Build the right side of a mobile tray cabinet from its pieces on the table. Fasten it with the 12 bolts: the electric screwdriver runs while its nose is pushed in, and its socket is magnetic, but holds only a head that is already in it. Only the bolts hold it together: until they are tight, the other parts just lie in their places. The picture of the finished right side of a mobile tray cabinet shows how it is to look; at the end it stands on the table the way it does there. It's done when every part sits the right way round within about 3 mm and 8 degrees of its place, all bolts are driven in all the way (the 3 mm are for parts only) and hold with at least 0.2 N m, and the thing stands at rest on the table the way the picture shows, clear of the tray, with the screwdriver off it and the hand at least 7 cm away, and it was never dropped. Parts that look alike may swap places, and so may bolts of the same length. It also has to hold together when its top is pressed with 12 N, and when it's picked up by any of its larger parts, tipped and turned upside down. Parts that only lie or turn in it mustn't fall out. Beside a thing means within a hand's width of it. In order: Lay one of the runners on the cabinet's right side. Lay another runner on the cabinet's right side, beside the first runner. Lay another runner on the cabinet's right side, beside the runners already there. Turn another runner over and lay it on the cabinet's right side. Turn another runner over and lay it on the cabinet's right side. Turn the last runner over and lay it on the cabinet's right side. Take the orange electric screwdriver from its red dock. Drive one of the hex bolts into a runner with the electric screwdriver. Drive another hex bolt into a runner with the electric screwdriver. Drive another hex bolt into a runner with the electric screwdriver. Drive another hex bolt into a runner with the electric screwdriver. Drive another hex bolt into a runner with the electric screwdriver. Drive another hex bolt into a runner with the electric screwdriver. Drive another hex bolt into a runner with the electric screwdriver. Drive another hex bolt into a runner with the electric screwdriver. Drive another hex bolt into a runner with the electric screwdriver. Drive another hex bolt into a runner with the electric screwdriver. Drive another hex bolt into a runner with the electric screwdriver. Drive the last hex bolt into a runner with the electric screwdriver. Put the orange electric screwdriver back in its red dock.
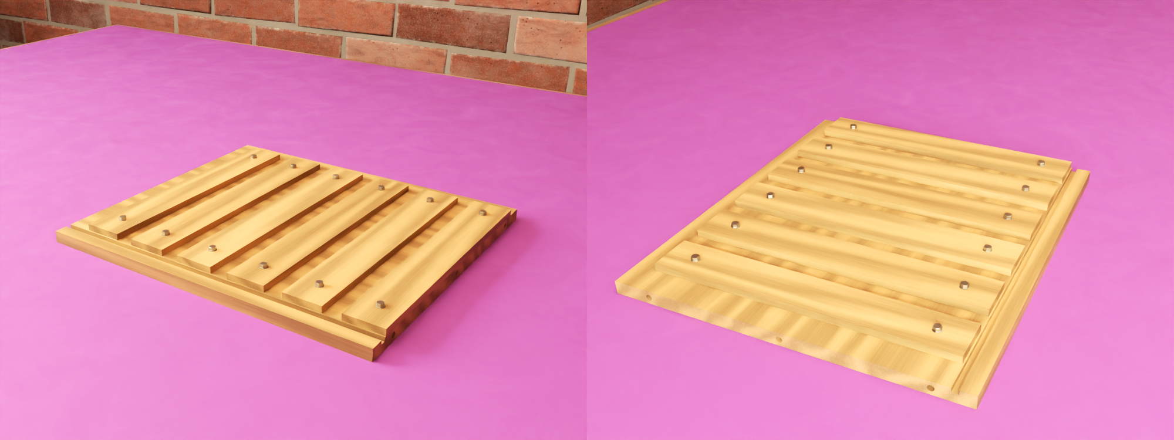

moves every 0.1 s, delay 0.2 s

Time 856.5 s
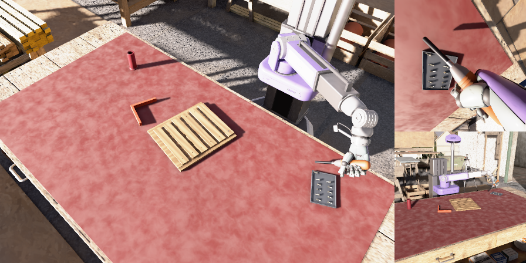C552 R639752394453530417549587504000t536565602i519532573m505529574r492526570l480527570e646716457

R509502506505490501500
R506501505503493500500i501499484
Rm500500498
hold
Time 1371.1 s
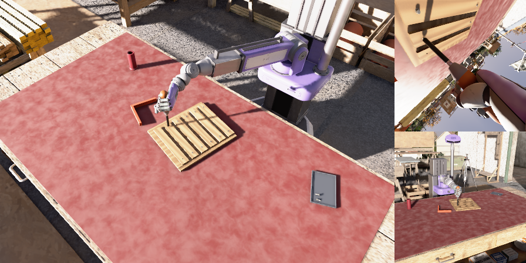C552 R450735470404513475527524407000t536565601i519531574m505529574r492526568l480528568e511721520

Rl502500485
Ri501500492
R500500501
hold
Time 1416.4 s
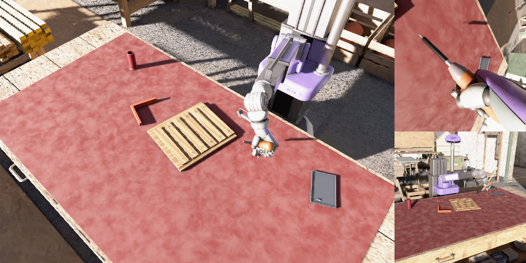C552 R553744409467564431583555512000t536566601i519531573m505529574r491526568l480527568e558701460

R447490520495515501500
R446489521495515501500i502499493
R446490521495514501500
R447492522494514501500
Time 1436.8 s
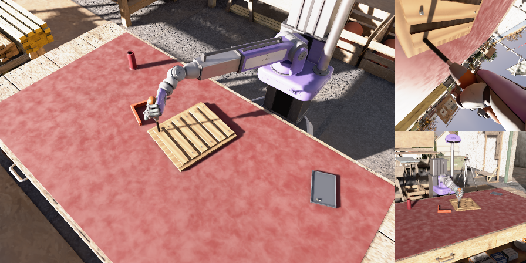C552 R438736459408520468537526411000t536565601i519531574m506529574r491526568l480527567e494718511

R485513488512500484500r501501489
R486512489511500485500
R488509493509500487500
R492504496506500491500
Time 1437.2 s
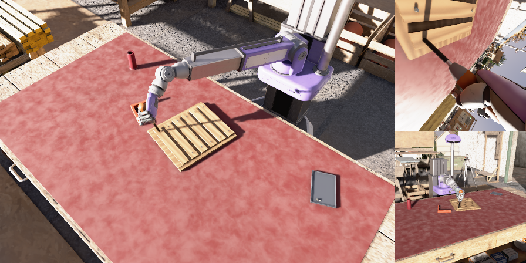C552 R432742454414543472543531415000t536565601i519531574m506529574r492526568l480527567e481712502

R496498499503500494500l502501486
R499492500502500496500
R504489499t498503499
R510489495501499499500
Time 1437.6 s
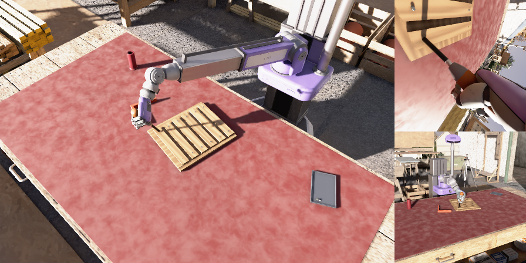C552 R429744453419554476546532417000t536565601i519531574m506529574r492526568l480528568e476708499

R523490490501498500500
R535491485501497500500i502499492r500501489
R545492479500496500500
R550492475500495500500l503501485
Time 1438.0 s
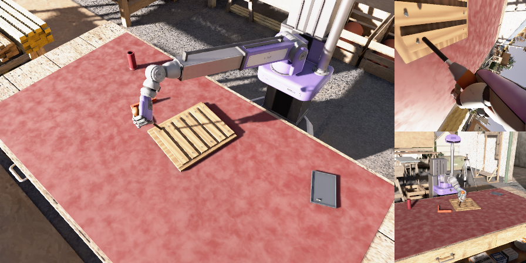C552 R433741451420555476548533418000t536565602i519531574m506529574r492526568l480528568e479706497

R552492475500494500500
R551492477501495500500t498504498
R550493478501495500500i501500492m499500498
R550494477500495500500r499501489l502500485
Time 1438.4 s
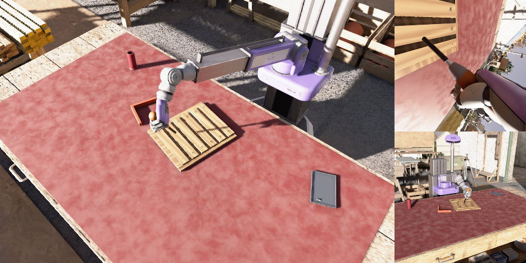C552 R454738440421554470553534422000t536565602i519531574m506529574r492526568l480528568e499704489

R549495476500494501500
R548495475500494501500
R549496474500495500500
R550498474500495500500
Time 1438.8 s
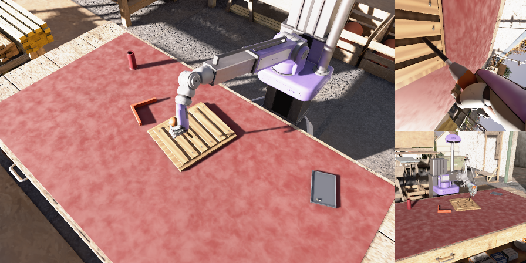C552 R471736432422553466557535425000t536565602i519532574m505529574r491526568l480528568e511703485

R550499476500494500500m501499498
R550499477500494500500i500499492
R551497476500495500500
R551496474500495500500r500502489
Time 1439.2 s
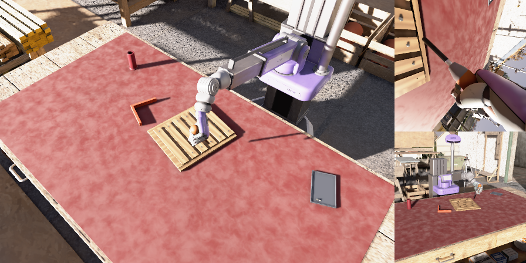C552 R493736421424551459562536430000t536565602i519532574m505529574r491526568l480528568e530703476

R552495475500494500500
R552495477499494500500
R551497478499494500500m500500497
R550499478500494500500t498503498
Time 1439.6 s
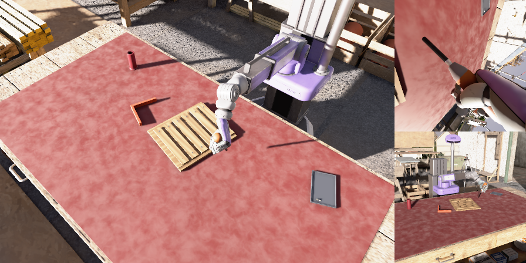C552 R514735410427550454566537435000t536565602i519532573m506529574r492526568l480528568e546703469

R550501478500494501500
R551500478499495501500
R551499478499495500500i501499492
R551498478499494500500r500501489
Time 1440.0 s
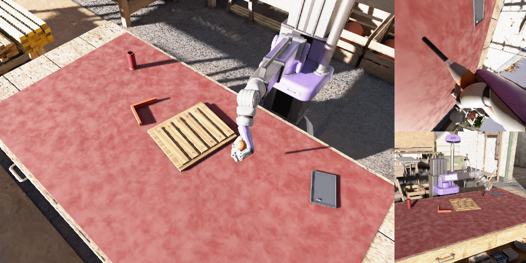C552 R532735402429549449570537439000t536566602i519532573m506529574r492526568l480528568e558703464

R550498479499494500500
R551498479499494500500
R552499479499494500500
R553500478499494500500
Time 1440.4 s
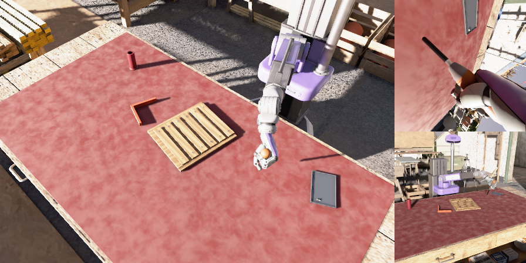C552 R552736393432547444573537443000t536566601i519532573m506529574r492526568l480528568e573704458

R554500478499494500500t499502499
R554500478499494500500
R554501478499494500500
R553502477499494500500i501499493
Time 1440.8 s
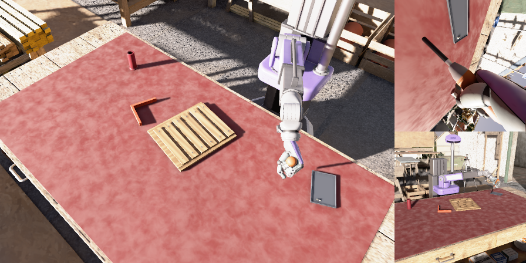C552 R576736383437545437577537449000t536565602i519532573m506529574r492526568l480528568e592706449

R551501479499493500500m499500498
R550501481499493500500
R546503483499494500500
R541505484499495500500m500500498
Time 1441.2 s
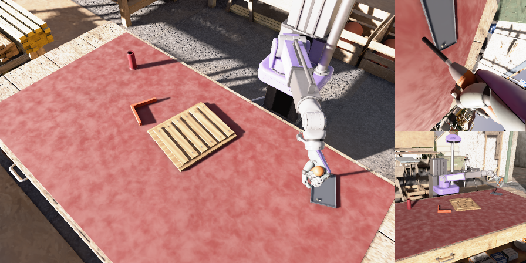C552 R597737373442544432581538455000t536565602i519531573m505529574r492526568l480528568e607707442

R530507489499496500500
R519507494t498502499
R508504498
Rm501500498
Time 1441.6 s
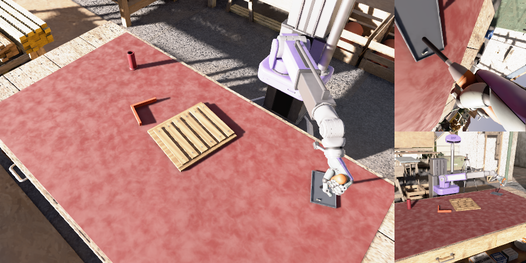C552 R611740368445542428583538459000t536565602i519531573m505529574r492526568l480528568e615709438

hold
R500498502r501501488
hold
hold
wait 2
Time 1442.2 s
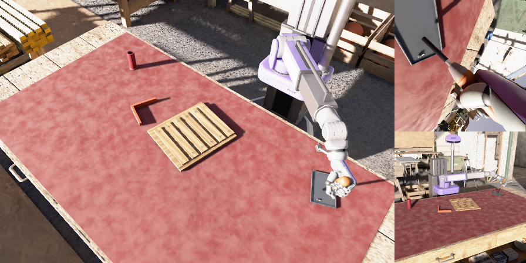C552 R613741367446542427583537459000t536565602i519531573m505529574r492526568l480527567e617711438

Rr500501489
Rl503500484
hold
Rm499500498
Rr499501489
hold
Rt498503499
Rl502500485
hold
hold
Rm501500498
hold
hold
Rr500501489
Rl503501485
hold
hold
Rt498503498
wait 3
Rm499500498
Rl502500485
hold
R501497501501500500500
R502497500502499501500
R504498499502499503500r501500489
R506499498503498506500m501500498
R509500497505497508500
R510500496505497509500
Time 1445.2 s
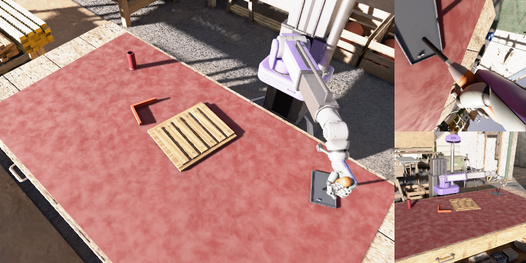C552 R614741367445542427583540461000t536565602i519531573m505529574r492526568l480527567e618710437

R509501496505498508500r500501489
R506501498504498506500
R503500499503499504500
hold
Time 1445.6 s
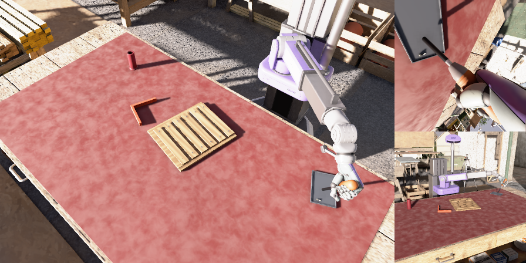C552 R617742365443539428579551466000t536565602i519531573m506529574r492526568l480527567e623710433

hold
hold
Rr499501489
Rm499500498
hold
hold
hold
Rl503501486
Rr500501489
Rm501500498
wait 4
Rl502501486
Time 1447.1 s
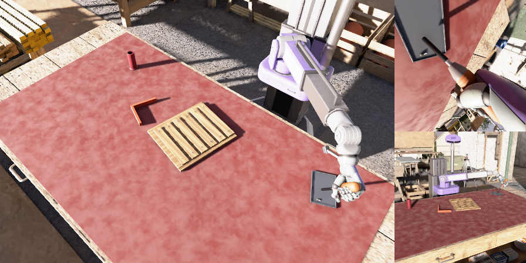C552 R618743364442539428577555468000t536565602i519531574m506529574r492526568l480528568e625709432

Rt497502499
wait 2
R500498502
R499497503499500500500
R497495504496500500500m499500498
R496492505492500500500
R494490506489500500500t498503499
R492488508486501500500r500502489
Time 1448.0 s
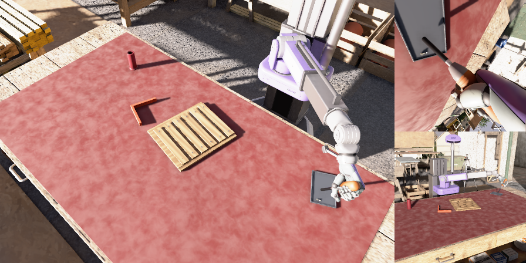C552 R617741365442534426577553465000t536565602i519531574m505529574r492526568l480528567e624710435

R491487510484501500500
R491488511484501500500
R491490511485501500500m501500498
R493492509487500500500l502500485
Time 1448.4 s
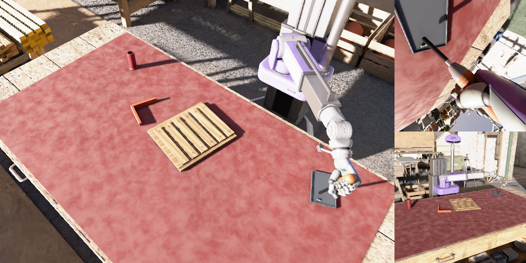C552 R614737368441519421576545454000t536565602i519531573m505529574r492526568l480528567e621715444

R495494507490500500500
R497498504494500500500r500501489
R498501502t499503498
hold
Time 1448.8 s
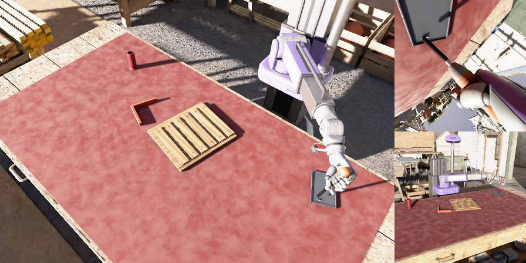C552 R611734370441507419576538448000t536565602i519531573m506529574r492526568l480528567e620720449

R499500501i500499493
hold
hold
hold
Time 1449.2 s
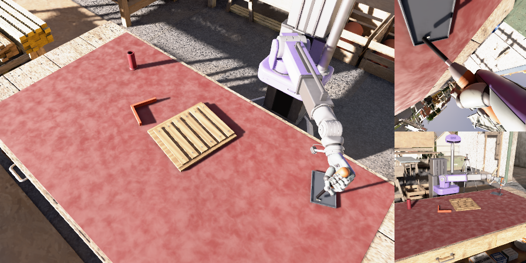C552 R611735370441506419576538447000t536565602i519531573m506529574r492526568l480528567e620721449

Rm500499498
Ri501499493
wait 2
Rm499500497
R500499500
R500500499
R500501498m500500498
hold
R500500500
R500501500
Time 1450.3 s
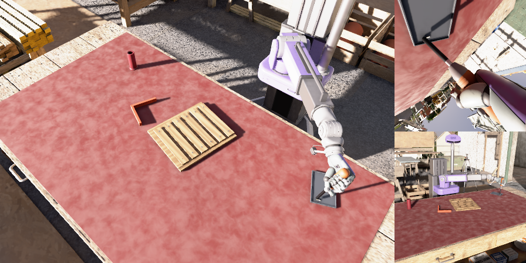C552 R611736369441506419576538447000t536565602i519531573m505529574r492526568l480528567e620722448

hold
R500501500m501500498
hold
Rl503501485
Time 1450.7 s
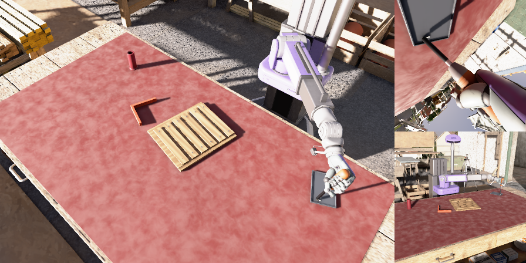C552 R611736369441507419576538448000t536565602i519531573m505529574r492526568l480528567e620722448

Rt498503499
hold
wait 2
Rm500500498
Rt498503498l502500485
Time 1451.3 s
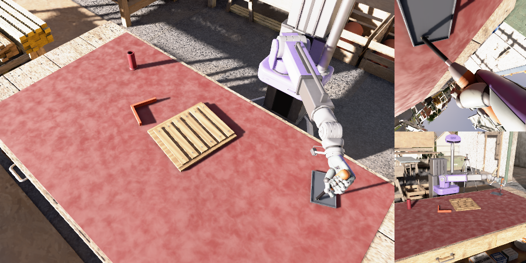C552 R611737369441507419576538448000t536565602i519531573m506529574r492526568l480528567e620722448

Rr500500489
hold
R499498501
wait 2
R500498501499499500500
R501498501499498500500
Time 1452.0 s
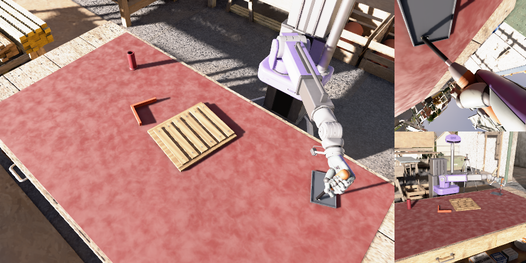C552 R611737369441507419576538448000t536565602i519531573m506529574r492526568l480528567e620722448

R503498500500500500500m499500498
R504498499500503500500
R506498498500505499500
R506499498500506499500
